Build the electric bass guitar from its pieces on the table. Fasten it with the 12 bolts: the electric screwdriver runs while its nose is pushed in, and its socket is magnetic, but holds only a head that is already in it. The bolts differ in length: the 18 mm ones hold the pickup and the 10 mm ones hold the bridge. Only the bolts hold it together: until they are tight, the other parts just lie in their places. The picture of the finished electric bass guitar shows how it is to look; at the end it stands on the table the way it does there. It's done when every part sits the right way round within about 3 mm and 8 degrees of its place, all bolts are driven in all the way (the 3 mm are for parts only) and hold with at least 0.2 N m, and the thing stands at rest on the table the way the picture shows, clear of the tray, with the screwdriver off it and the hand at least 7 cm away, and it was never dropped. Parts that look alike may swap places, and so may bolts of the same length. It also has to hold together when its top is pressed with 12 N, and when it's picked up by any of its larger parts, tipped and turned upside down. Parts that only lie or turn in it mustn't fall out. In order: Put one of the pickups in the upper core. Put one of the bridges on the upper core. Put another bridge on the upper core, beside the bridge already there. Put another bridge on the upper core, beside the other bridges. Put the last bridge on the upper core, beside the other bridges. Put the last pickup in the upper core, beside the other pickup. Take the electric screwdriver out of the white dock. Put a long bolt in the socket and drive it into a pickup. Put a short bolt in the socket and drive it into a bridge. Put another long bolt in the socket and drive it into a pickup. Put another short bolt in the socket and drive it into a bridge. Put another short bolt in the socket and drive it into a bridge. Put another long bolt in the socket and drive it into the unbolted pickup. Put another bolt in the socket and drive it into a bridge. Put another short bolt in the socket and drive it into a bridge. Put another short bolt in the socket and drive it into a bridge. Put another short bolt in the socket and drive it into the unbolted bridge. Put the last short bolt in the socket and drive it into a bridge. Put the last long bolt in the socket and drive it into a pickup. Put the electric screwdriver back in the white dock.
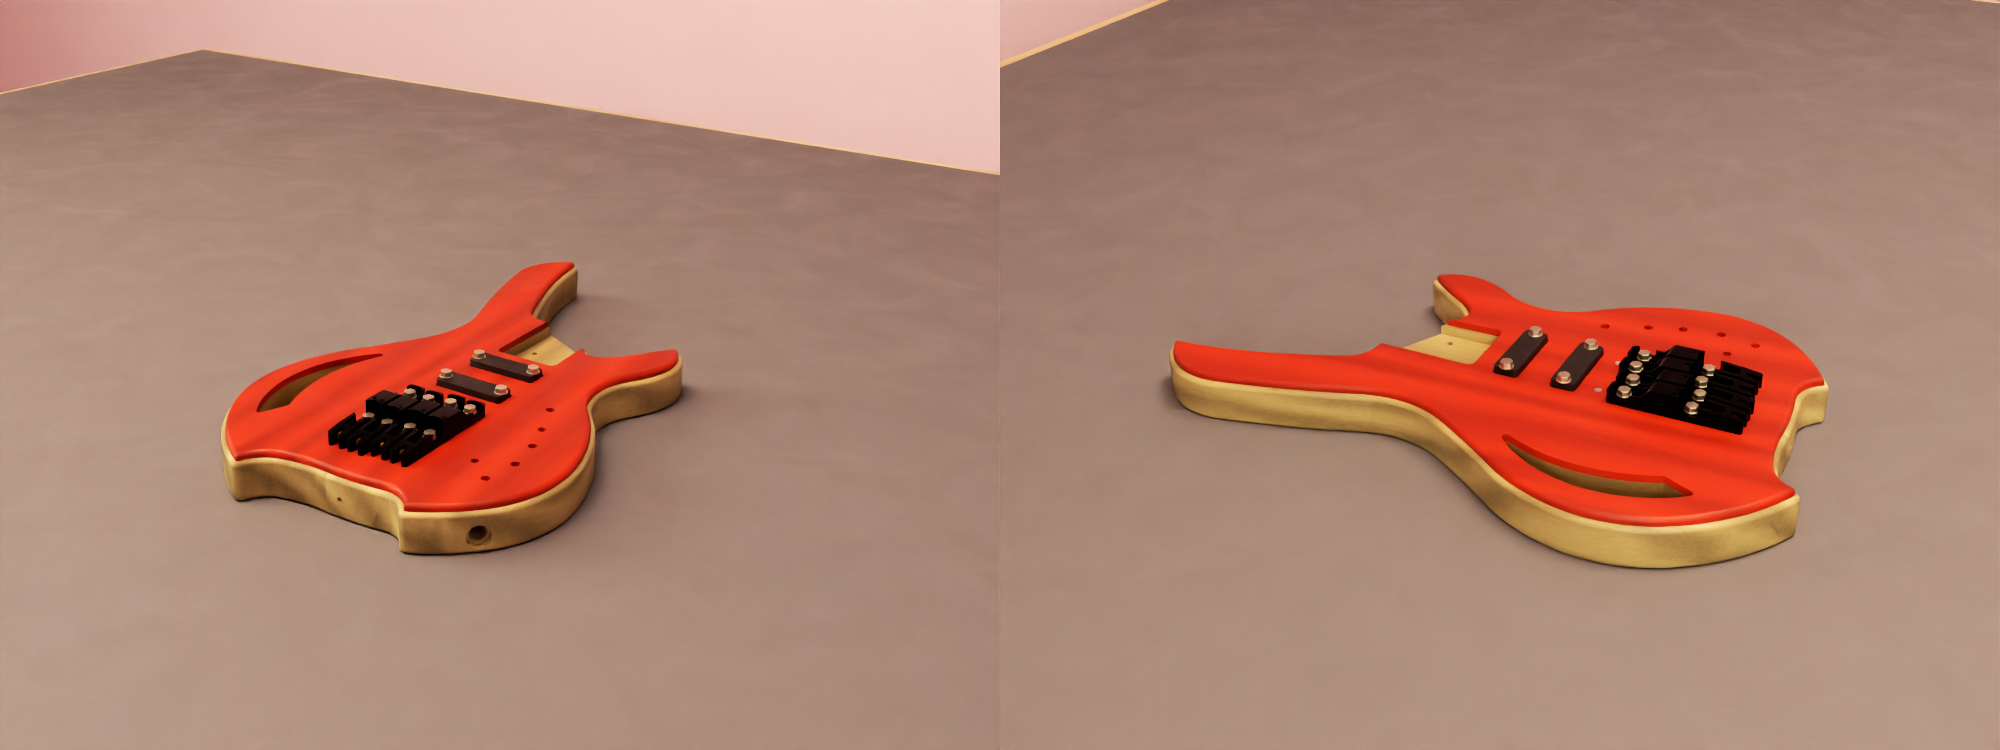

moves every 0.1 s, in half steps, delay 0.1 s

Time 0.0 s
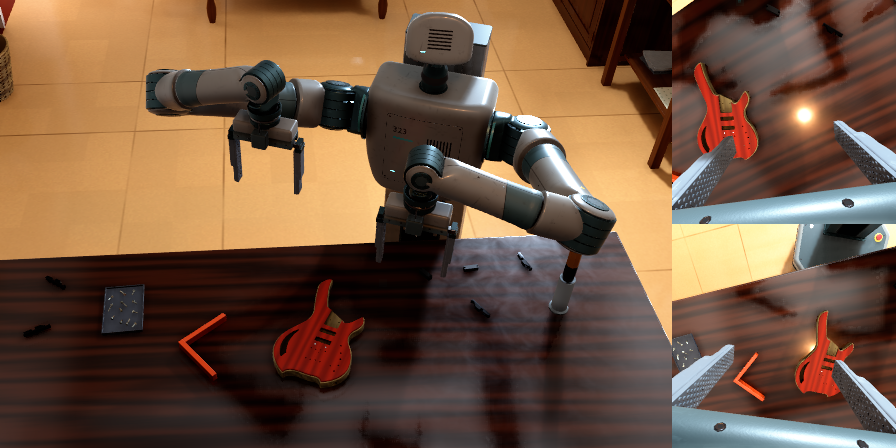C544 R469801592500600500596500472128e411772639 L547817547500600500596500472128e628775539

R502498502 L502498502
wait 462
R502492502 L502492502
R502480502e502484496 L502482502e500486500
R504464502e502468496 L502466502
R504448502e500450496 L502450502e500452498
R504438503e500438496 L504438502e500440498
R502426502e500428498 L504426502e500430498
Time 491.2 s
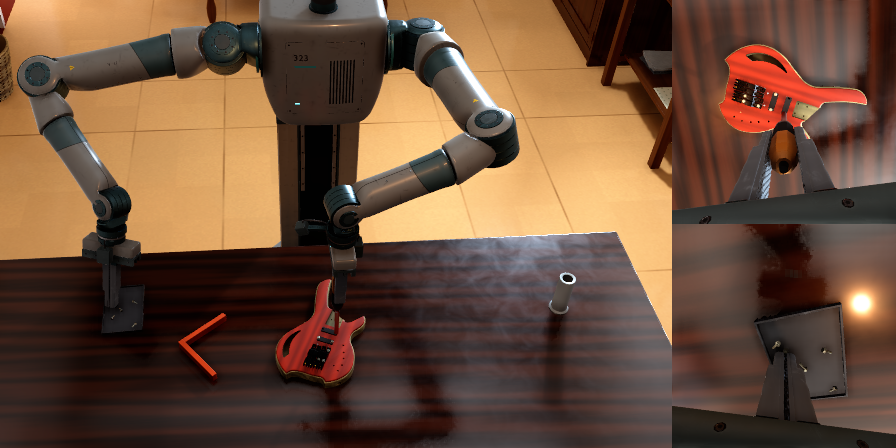C544 R371887576491594467597501475002e334778656 L509848553499600500488500599027e586758584

L502502500
L504498501
L504494501
hold
hold
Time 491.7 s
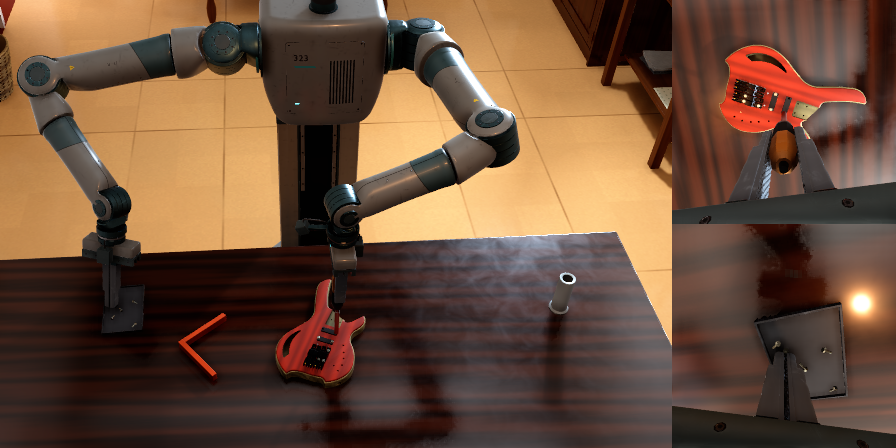C544 R371887576491594467597501475002e334778656 L509848553499600501489499599027e587758584

hold
hold
hold
hold
hold
hold
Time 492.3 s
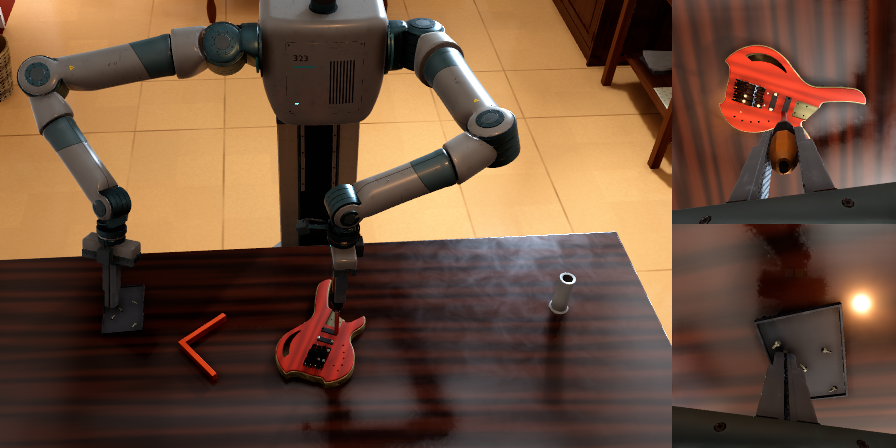C544 R371887576491594467597501475002e334778656 L509848553499600501489499599027e587758584

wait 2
R504492501500502498500
R514472501501506494500
R533452498503512488500
R569446495505520481500
R605452491508526475500
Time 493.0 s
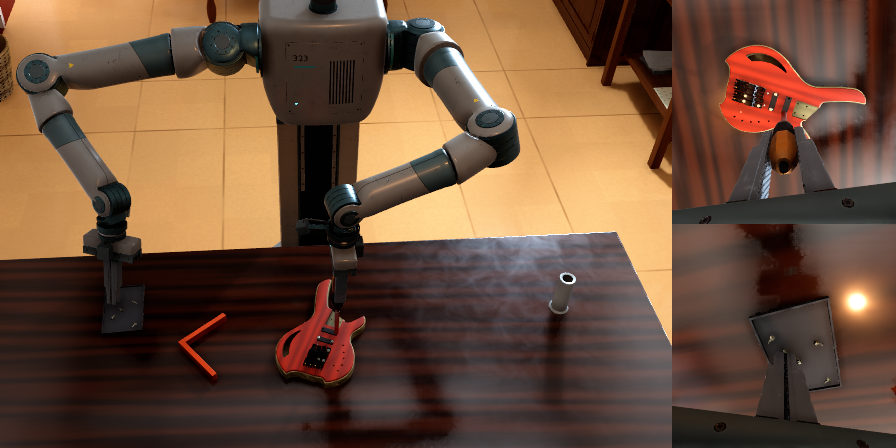C544 R376881576495595468595495470002e334776657 L509848553499600501489499599027e587758584

R630466489511530472500
R643478490512532470500
R645486491514534468500
R645490491514534468500e534546422
R647492487515534471500
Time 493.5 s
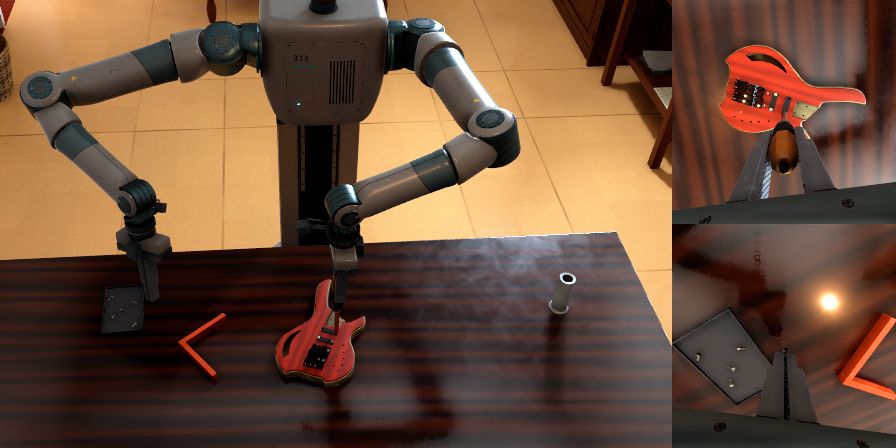C544 R404877573509597477583480447002e339785644 L509848553499600501489499599027e587758584

R647494487515534471500
R648494485517534473500
R644494486519534474500
R643494488519532474500
R643492488521532474500e563548421
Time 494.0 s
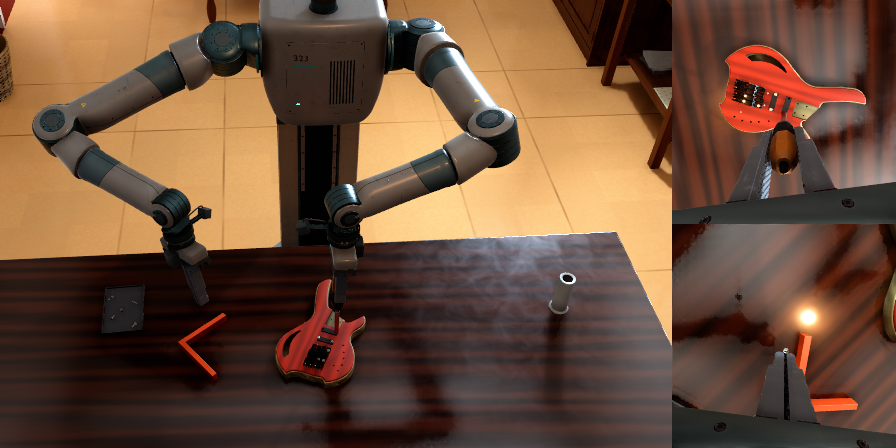C544 R434876570523596485562474426002e349796626 L509848553499600501489499599027e587758584

R645492489521532474500
R645492489523534475500
R645492489524534477500
R643490488524532477500
R644492486526532478500
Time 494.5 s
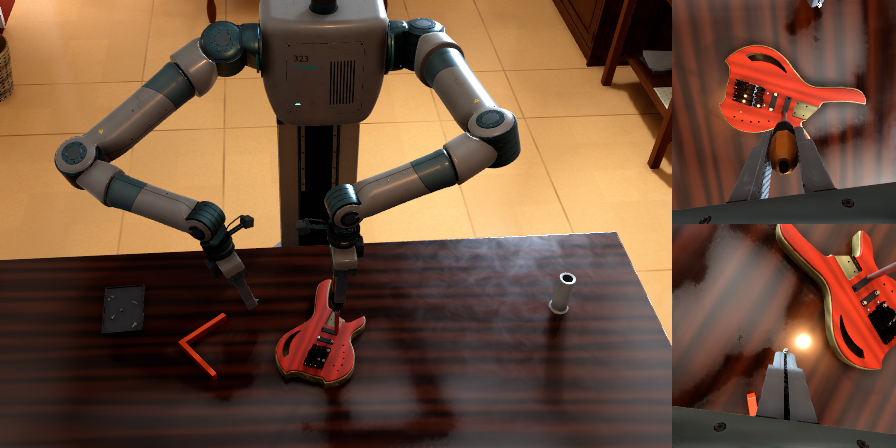C544 R464875567537593494538480410002e365806611 L509848553499600501489499599027e587758584

R644494484526532478500
R644498484528532478500e597544442
R638504485528530480500
R616518490525526483500
R588528493519520488500
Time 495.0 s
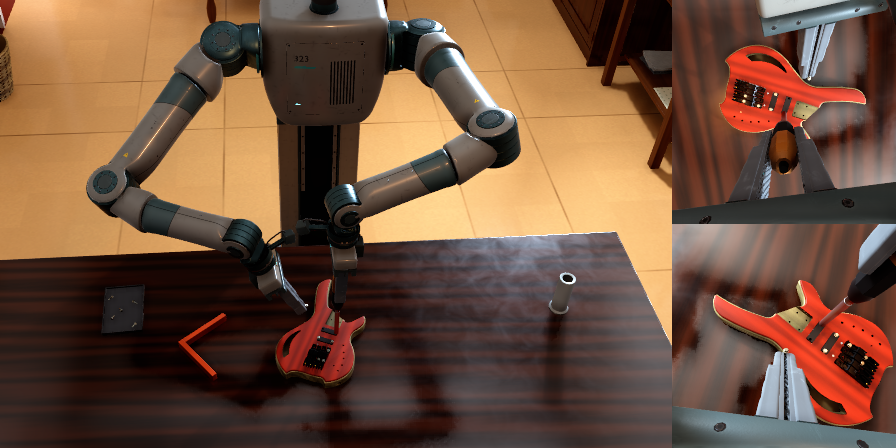C544 R493875564550587503515495401002e384816600 L509848553498600501489499599027e587758584

R552530498512512493500
R524526502
R505520503500502498500
R501512504
R499508504
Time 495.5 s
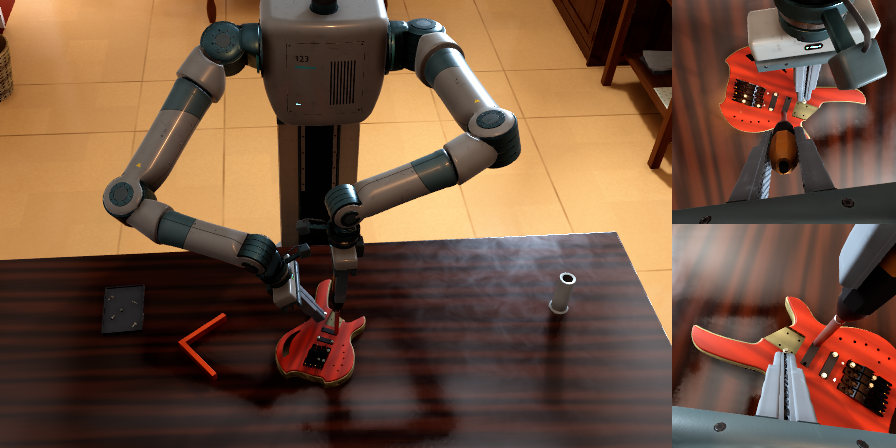C544 R500881564553585505510500400002e389821600 L509848553498600501489499599027e587758584

hold
R501502502
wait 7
L502486500500500500500
L500464502500500502500
L494444500503500511500
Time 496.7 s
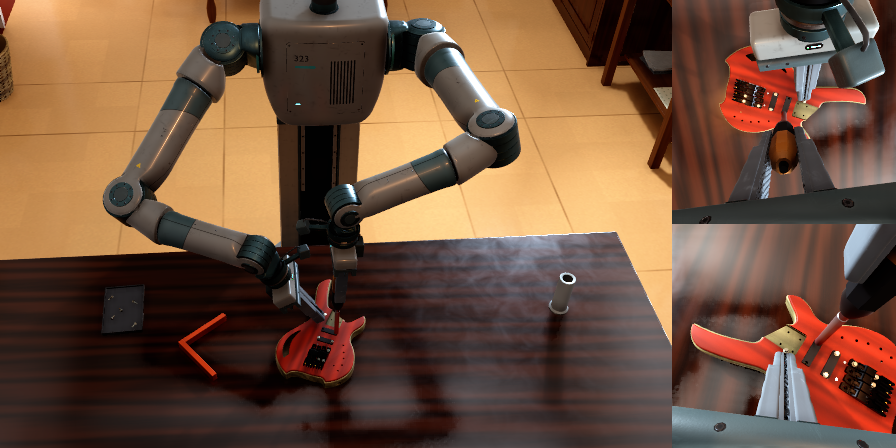C544 R499881564553585505510500400002e389821600 L509847553498600501489499599027e587757584

L482436498506500526500
R494488500500502502500 L471444493509500537500
R484468498501506502500 L458454487512500544500
R459448492500512506500 L451460482513500547500
R428442484502520509500 L443466480513500547500
